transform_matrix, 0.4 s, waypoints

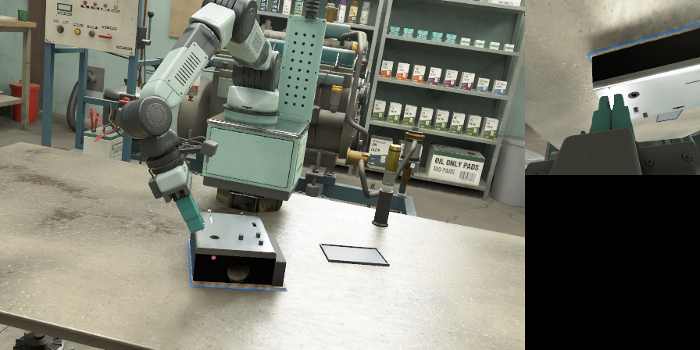R 558 4 118, -16 47 -87, -96 -29 2, 6. Camera 1536 283 501, -95 -16 -26, -20 97 14
matrix: 0.241 -0.958 -0.156 0.558 -0.835 -0.286 0.470 0.004 -0.495 0.017 -0.869 0.118; gripper: 0.006

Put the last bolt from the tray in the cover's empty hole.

matrix: 0.194 -0.969 -0.153 0.563 -0.831 -0.245 0.499 -0.008 -0.521 0.030 -0.853 0.103; gripper: 0.000
